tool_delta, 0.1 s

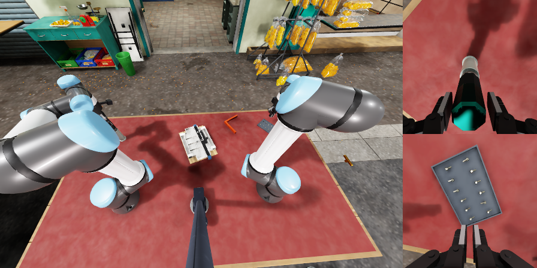R 518 732 669, -1 100 0, -95 0 -32, 7. L -586 644 530, 1 100 2, 78 1 -62, 44. Camera 852, 0 83 56, 100 0 0

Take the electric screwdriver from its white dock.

R500500500500500500501 L500500509500500500501
